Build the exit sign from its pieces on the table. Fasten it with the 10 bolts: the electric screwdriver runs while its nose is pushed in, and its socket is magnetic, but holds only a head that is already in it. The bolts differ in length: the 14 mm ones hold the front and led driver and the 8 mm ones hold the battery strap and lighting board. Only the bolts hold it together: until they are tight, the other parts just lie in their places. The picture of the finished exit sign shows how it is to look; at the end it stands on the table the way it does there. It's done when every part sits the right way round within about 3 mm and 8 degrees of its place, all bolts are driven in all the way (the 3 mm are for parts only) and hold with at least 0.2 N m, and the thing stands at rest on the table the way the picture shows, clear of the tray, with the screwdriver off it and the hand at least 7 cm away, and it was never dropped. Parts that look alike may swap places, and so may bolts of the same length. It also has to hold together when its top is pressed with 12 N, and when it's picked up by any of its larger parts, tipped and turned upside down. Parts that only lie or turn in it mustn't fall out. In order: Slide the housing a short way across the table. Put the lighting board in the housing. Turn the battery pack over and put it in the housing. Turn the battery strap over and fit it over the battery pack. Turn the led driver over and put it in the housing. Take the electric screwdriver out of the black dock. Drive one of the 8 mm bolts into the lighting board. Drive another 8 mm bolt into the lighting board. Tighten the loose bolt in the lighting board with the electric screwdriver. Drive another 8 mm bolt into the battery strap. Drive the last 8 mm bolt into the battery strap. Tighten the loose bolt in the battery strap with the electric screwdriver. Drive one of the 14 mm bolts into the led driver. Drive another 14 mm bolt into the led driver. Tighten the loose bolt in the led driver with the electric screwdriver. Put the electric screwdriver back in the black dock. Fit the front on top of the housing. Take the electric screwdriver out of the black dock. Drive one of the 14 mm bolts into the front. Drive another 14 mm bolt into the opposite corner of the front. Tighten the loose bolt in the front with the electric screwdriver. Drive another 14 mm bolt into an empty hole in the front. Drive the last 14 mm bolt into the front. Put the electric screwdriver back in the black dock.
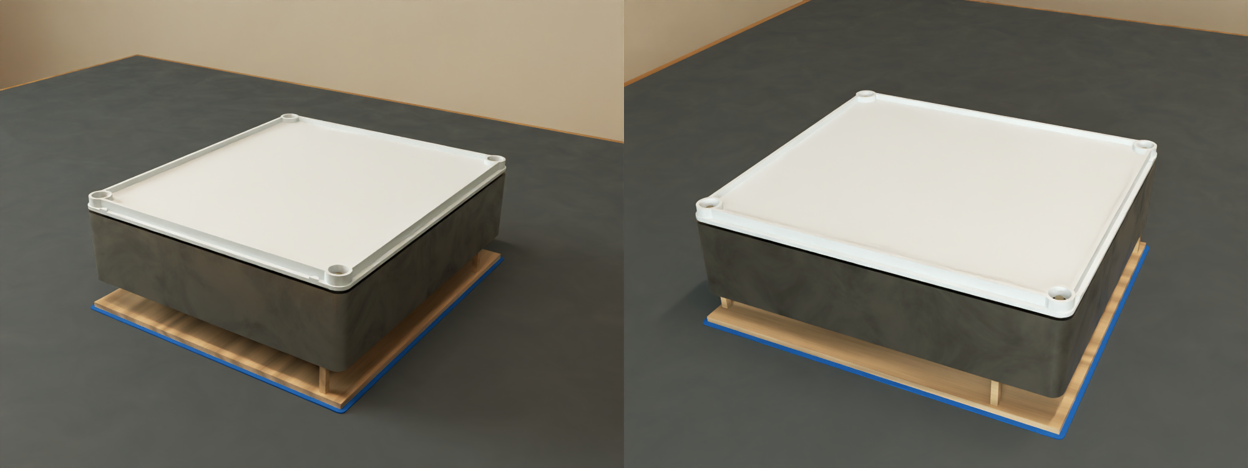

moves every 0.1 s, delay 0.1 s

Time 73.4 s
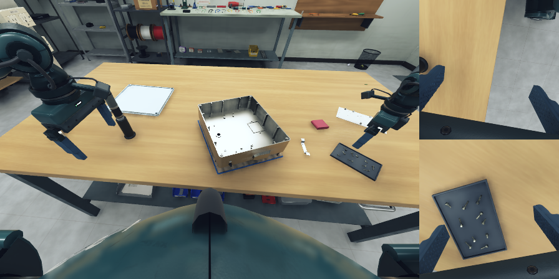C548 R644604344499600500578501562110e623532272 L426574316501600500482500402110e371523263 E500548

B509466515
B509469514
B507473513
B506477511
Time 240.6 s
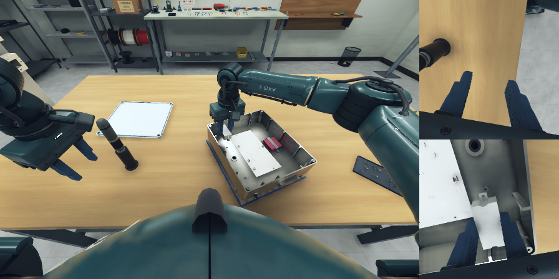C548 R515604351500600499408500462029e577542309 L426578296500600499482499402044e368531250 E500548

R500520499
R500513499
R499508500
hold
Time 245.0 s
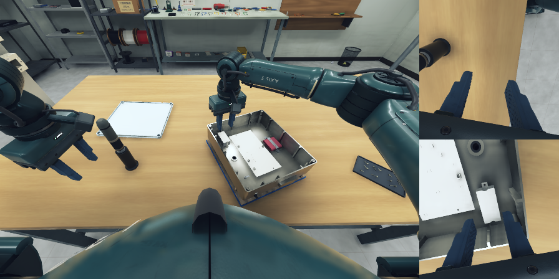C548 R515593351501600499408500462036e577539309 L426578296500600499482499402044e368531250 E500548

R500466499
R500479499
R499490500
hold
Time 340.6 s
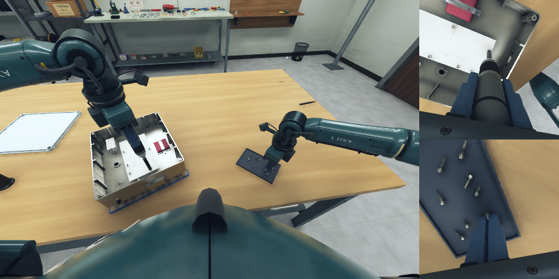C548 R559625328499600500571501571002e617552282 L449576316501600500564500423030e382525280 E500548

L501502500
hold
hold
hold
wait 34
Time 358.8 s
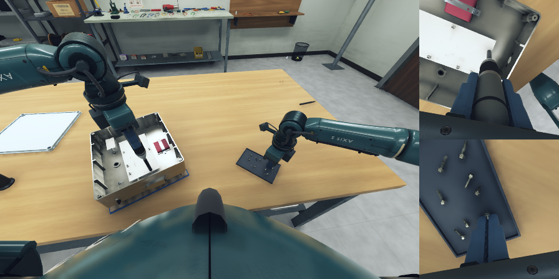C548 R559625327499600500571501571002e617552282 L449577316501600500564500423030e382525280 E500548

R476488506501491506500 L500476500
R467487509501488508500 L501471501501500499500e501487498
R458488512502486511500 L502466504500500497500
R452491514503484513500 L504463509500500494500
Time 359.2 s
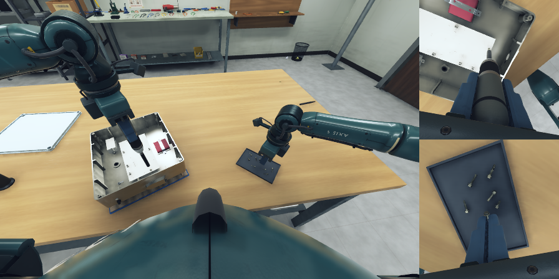C548 R550620330491600500562505578002e614552286 L449569317502600501564499423030e383522280 E500548

R448492514504482514500 L507465516500500489500
R445491514504482514500 L510470524501500486500
R446491514505482514500 L511483530501500482500
R447492513507482515500 L512497534500500480500
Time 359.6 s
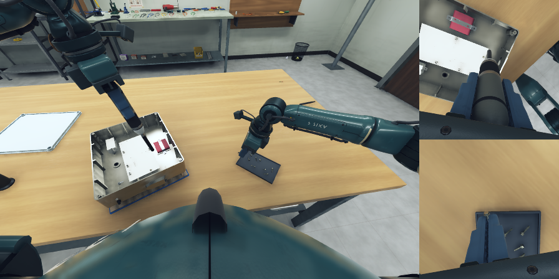C548 R528616336472596500539511591002e605555293 L452555323516599501563490423030e384519280 E500548

R450492513508484514500 L511513533500499478500
R451491513507485513500 L511524530500499478500e495522500
R457492512507486512500 L510532524501500480500
R465495509506489510500 L511536518501500482500
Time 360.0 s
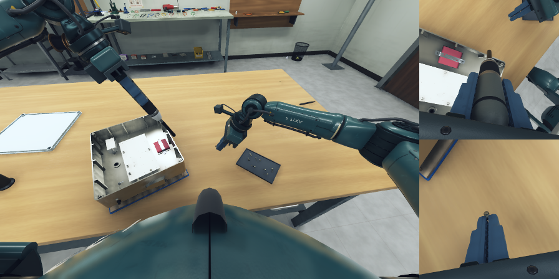C548 R507613341453589500513507599002e594559299 L457559336545589501558471424030e383527282 E500548

R476498506505493507500 L513536513500500486500
R484497503503495505500 L515533509500500489500
R492498501502497503500 L515526505500500493500
L512519502
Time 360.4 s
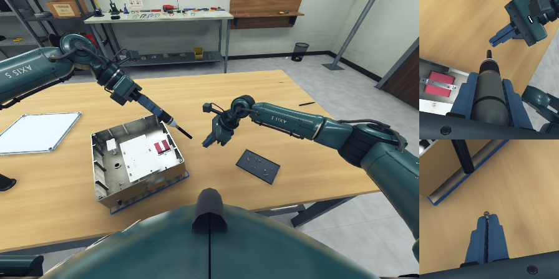C548 R495613344444583499500501600002e587562301 L462574343563578501550460423030e383538282 E500548

L509510501
R500500500 L507506501
hold
R500499500
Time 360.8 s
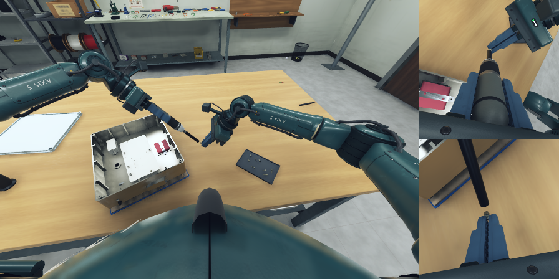C548 R495612344443582499499500600002e587563301 L466580344565576501549459423030e385540284 E500548

hold
L500499500501500499500
hold
hold
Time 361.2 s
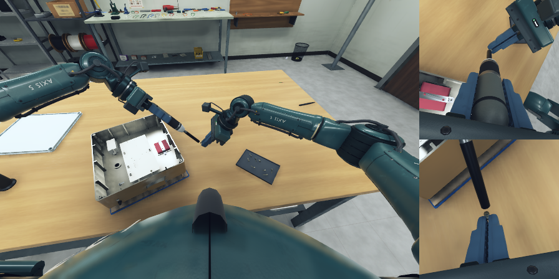C548 R495612344443582499499500600002e587563301 L466580344565576501549459423030e385541284 E500548

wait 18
L501500499
L504500497
L506501497
L505501498
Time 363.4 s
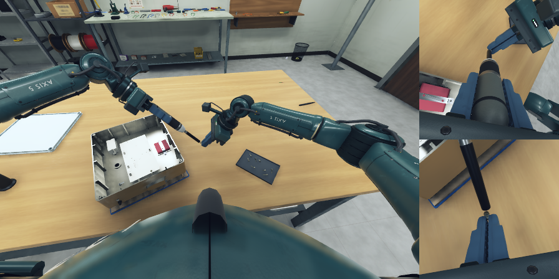C548 R495612344443582499499500600002e587563301 L467580343565576502549459423030e385541284 E500548

L502501499
L500501500
L499501500
L499502500
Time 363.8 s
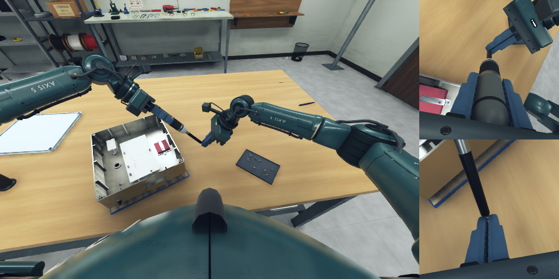C548 R495612344443582499499500600002e587563301 L468581343565576502549459423030e385541284 E500548

L499502500
hold
hold
hold
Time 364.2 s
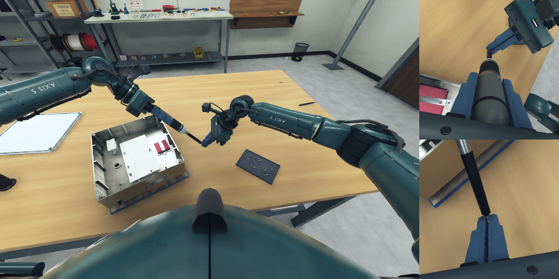C548 R495612344443582499499500600002e587563301 L468582343566575502549459423030e385542284 E500548

L500500500
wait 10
L501500500501502501500
L501499500508510501500
L501499500517520501500
L500500500521525500500
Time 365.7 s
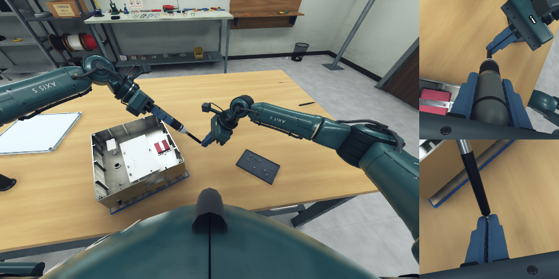C548 R495612344443582499499500600002e587563301 L468581343565576501542466416030e385542284 E500548

L500500500522526500500
L501500501522526500500
L501499501522526500500
L501499501521526500500
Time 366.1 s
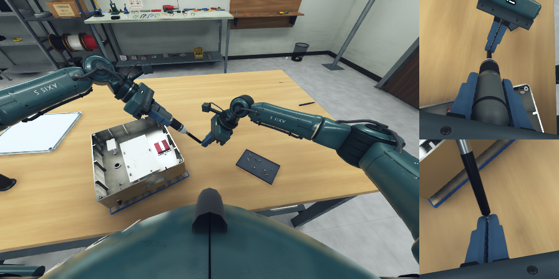C548 R495612344443582499499500600002e587563301 L468581344565576501506496400030e385544284 E500548

L500499501522526500500
L500500500522526500500
L499500500522526500500
L499499500521526500500e501501501
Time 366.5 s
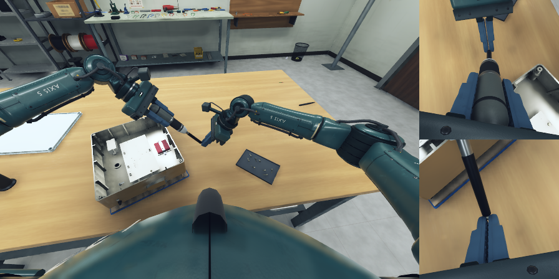C548 R494612344443582499499500600001e587562301 L468581344565576500469527409030e386546285 E500548

L499499500520524500500
L500498500513516500500
hold
hold
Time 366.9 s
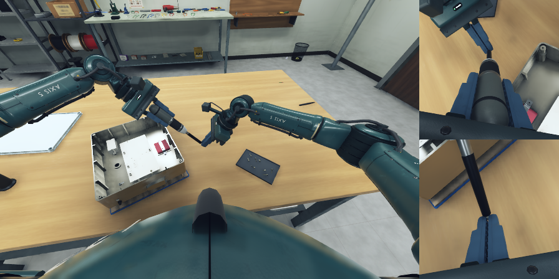C548 R494612344443582499499500600001e587563301 L468581344565576500446546429030e386547285 E500548

hold
hold
hold
hold
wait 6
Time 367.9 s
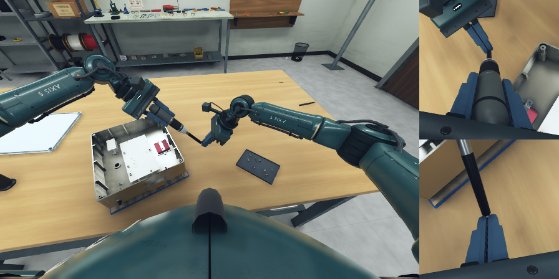C548 R495612344443582499499500600001e587563301 L468581344565576500446546429030e386547285 E500548

R500501500500500500514
R500501500500500500509 L500499500
hold
hold
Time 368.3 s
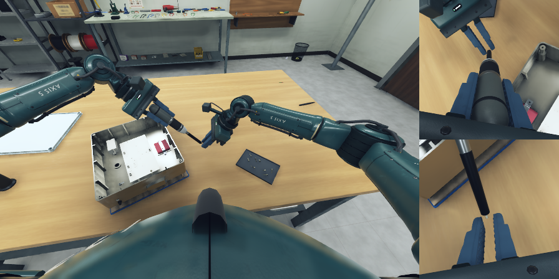C548 R495612344443582499499500600010e587563301 L468581344565576500446546429030e386547285 E500548

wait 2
L499498500
L498497500
L497495499
L495493499
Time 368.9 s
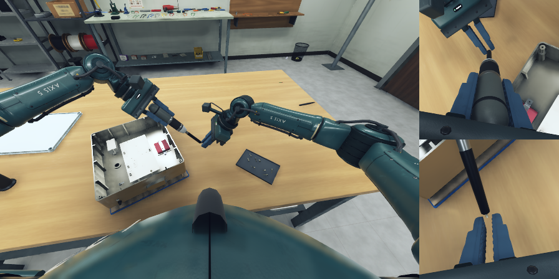C548 R495612344443582499499500600010e587563301 L467581344565576500446546429030e386547285 E500548

L493491499
L493492500
L496495500
hold
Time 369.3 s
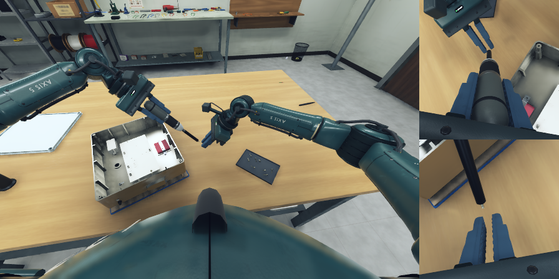C548 R495612344443582499499500600010e587563301 L465578344565576500446546429030e385546284 E500548

L500499500
hold
L500499500
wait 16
R500499500 L499498500
R503498499499501500500 L497494500499498500500
R506496499497504499500 L493488500497496502500
R511495498494510498500 L489480501494492504500
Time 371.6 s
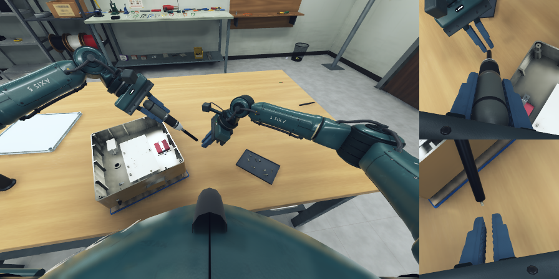C548 R495612344443582499500501600010e587562301 L464577344565576500447545428030e385545283 E500548

R514496497490516497500 L485473503492487507500
R519498495486523495500 L480466503489482510500
R522499494482530494500 L476461503486477512500
R523501492480536493500 L472461505484472514500
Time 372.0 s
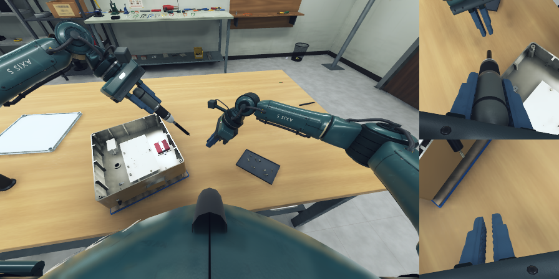C548 R501610343447585500522514597010e591560300 L458567344557582501456531415030e385538284 E500548

R525505491479540492500 L468466507484469515500e507469505
R525507491479542492500 L462473507486468516500
R524507491479543493500 L456480506488467516500
R523506490481544493500 L452489506490466515500
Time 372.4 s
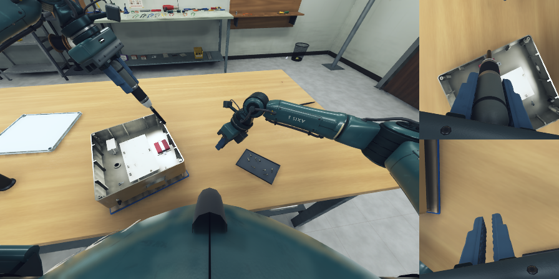C548 R511612339457590501571533563010e597558297 L444552347537593501493504400030e387526286 E500548

R524507489482544492500 L450499508492466515500
R525506490484544492500 L454511508494469515500
R526506490485545492500e511494493 L461521507495472513500
R525506490486546492500 L471531506497477510500
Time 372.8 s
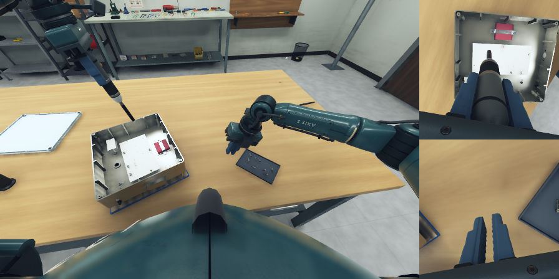C548 R521614335468595502595532499010e602557294 L425551350514599502541496409030e387522285 E500548

R524506491487546492500 L480536504499483508500
R524507490489546492500 L491537502499490505500
R525506491491546492500 L498533501500495502500
R525505491492547493500 L500526500
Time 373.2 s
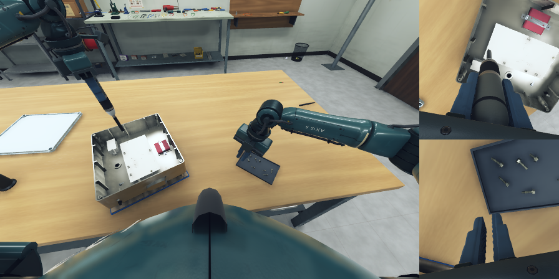C548 R532617331480598502574516435010e606556291 L416566352502600501563499423030e385526284 E500548

R525505491493547493500 L500519500500500500500
R524505491495546492500 L500511500
R522505491496543493500e507498494 L501506500
R519504493497537494500
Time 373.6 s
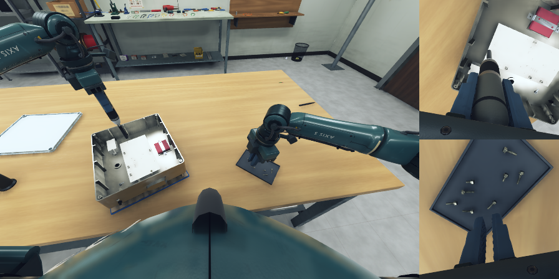C548 R542620327492600502518503402010e610557287 L416575352502600501564500423030e384529283 E500548

R516503494498530495500
R511502496499521496500
R508501497499513498500
R504500499500506499500 L500499500500500501500
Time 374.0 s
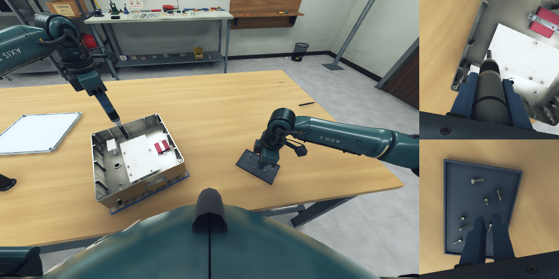C548 R549621325500600501474501403010e612557285 L416576352502600501564500423030e384530283 E500548

R501500499
R500500500500500500500
hold
R500500500
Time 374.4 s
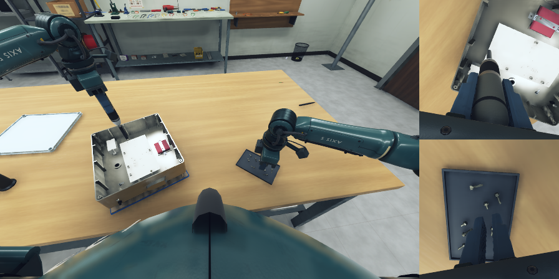C548 R550621324501600500469501405010e613557285 L416576352501600501564500423030e385530283 E500548

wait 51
L500499499
R500504499 L500500498
R501509499 L499501496
R502513499 L499502496
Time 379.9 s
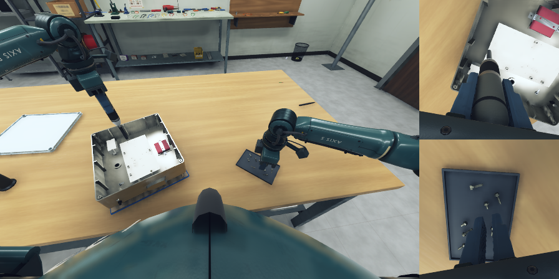C548 R550622324501600500469501405010e613557285 L416576352501600501564500423030e384530283 E500548

R503513499 L499503498
R502511499 L500503499
R501507500
L500500499
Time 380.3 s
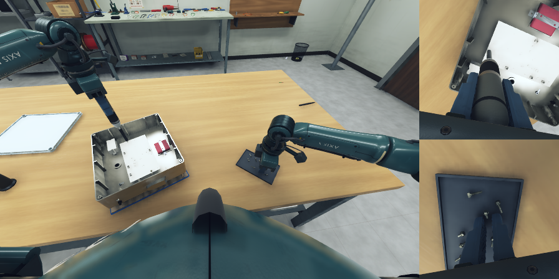C548 R551627324501600500469500405010e613559284 L415577351501600501564500423030e383530282 E500548

hold
hold
R500502500500500500490
hold
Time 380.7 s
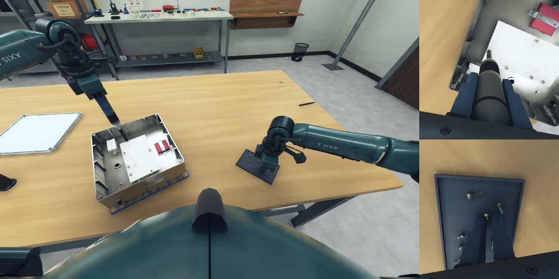C548 R551627324501600500469501405010e613559284 L415578351501600501564500423030e383530282 E500548

hold
L500500501
hold
hold
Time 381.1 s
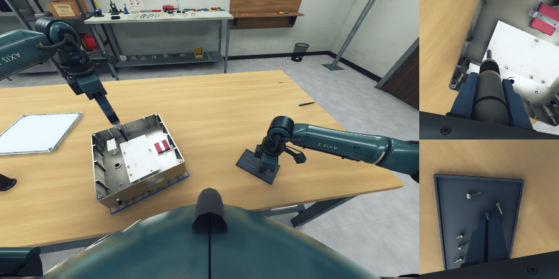C548 R550627324501600500469500405002e613559284 L415578351501600501564500423030e383530282 E500548

hold
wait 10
L499499500
hold
L499498500
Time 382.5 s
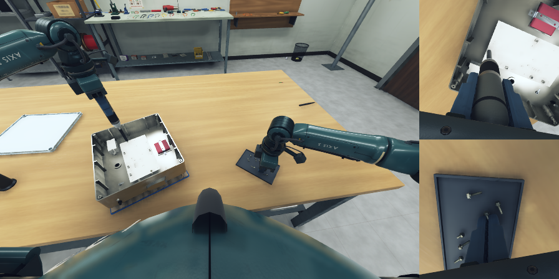C548 R550627324501600500469500405002e613559284 L415577351501600501564500423030e383530282 E500548

L499499500
L499500500
L499501501
L500501501
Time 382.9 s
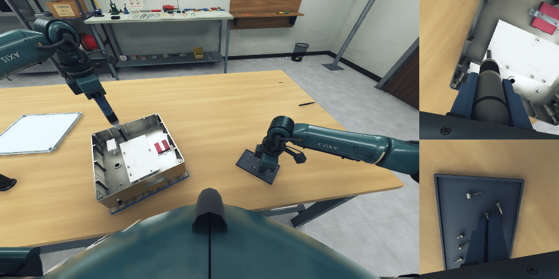C548 R550627324501600500469500405002e613559284 L415578350501600501564500423030e383530282 E500548

hold
hold
L500499500
hold
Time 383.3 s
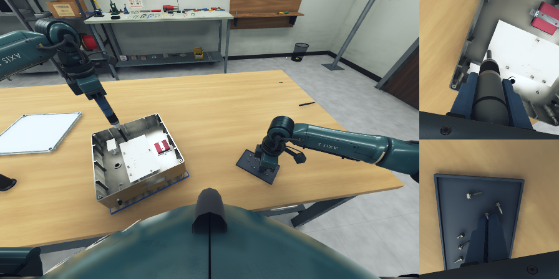C548 R550627324501600500469500405002e613559284 L415578351501600501564500423030e383531282 E500548

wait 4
L501499501
L502499501
L502500502
L502500502
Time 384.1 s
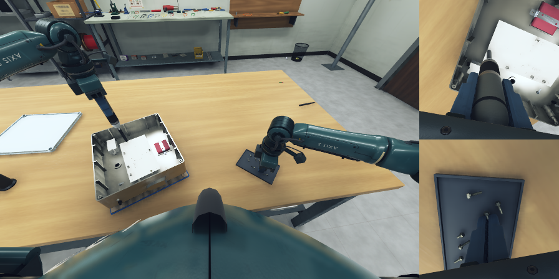C548 R551627324501600500469500405002e613559284 L415578351501600501564500423030e383531282 E500548

L502499502
L502499502
L502500501
hold
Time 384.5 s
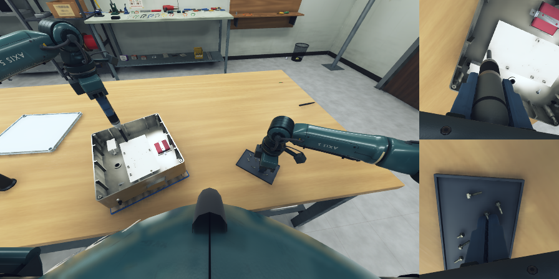C548 R551627324501600500469500405002e613559284 L415578351500600500564500423030e384530283 E500548

L501501500
L501502501
L501502501
hold
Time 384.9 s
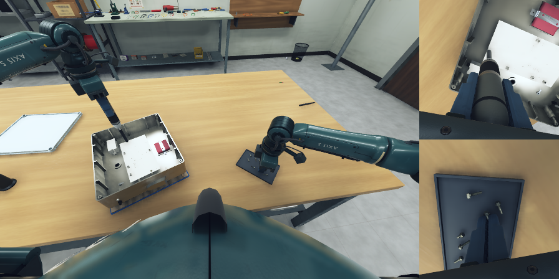C548 R551627324501600500469501405002e613559284 L415579351500600500564500423030e384531283 E500548

hold
hold
hold
hold
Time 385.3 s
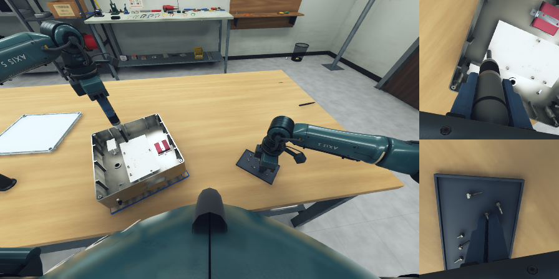C548 R551627324501600500469501405002e613559284 L415579351500600500564500423030e384531283 E500548

hold
hold
hold
hold
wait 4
